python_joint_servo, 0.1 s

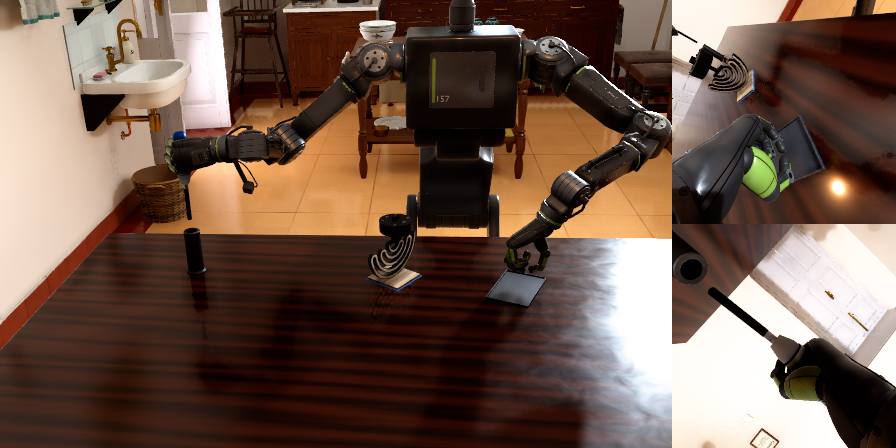R joints 21 49 0 88 -36 -97 -23, 359 -692 284, -68 -73 -6, 73 -67 -14, 0, tips 35 64 103, 20 37 68, 5 35 69, -9 32 64, -22 31 61. L joints 55 44 -77 93 87 -58 -69, 445 140 27, 21 9 -97, 26 95 14, 0, tips 17 -36 106, 19 -58 108, 6 -44 74, -10 -40 66, -22 -39 59. Torso joints 432. Base. Camera 1986 -103 828, -91 -11 -40, -11 99 -4
right.servo_j([0.366, 0.855, -0.006, 1.539, -0.625, -1.692, -0.403])
right.gripper.move(0.000)
right.move_thumb(0.035, 0.064, 0.103)
right.move_index(0.020, 0.037, 0.068)
right.move_middle(0.005, 0.035, 0.069)
right.move_ring(-0.009, 0.032, 0.064)
right.move_little(-0.022, 0.031, 0.061)
left.servo_j([0.959, 0.762, -1.337, 1.629, 1.514, -1.012, -1.200])
left.gripper.move(0.000)
left.move_thumb(0.017, -0.036, 0.106)
left.move_index(0.019, -0.058, 0.108)
left.move_middle(0.006, -0.044, 0.074)
left.move_ring(-0.010, -0.040, 0.066)
left.move_little(-0.022, -0.039, 0.059)
torso.move(0.432)
base.move(0.000, 0.000, 0.000)

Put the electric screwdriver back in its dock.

right.servo_j([0.393, 0.832, -0.013, 1.470, -0.656, -1.704, -0.358])
right.move_thumb(0.034, 0.065, 0.102)
right.move_index(0.021, 0.044, 0.056)
right.move_middle(0.005, 0.046, 0.060)
right.move_ring(-0.011, 0.042, 0.055)
right.move_little(-0.022, 0.040, 0.048)
left.servo_j([0.958, 0.763, -1.336, 1.630, 1.514, -1.012, -1.201])
left.move_index(0.019, -0.057, 0.107)
left.move_middle(0.006, -0.044, 0.075)
left.move_little(-0.021, -0.039, 0.059)
